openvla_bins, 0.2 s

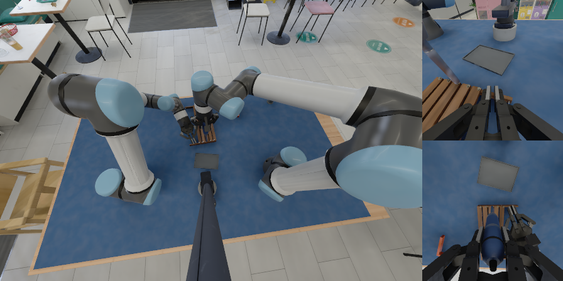R -31 -79 723, 0 43 90, -98 16 -7, 30. L -113 -4 889, 43 89 15, -89 45 -12, 5. Camera 842, 0 -43 -90

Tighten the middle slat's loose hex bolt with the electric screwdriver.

128 129 130 128 128 128 0 128 128 128 128 128 128 23
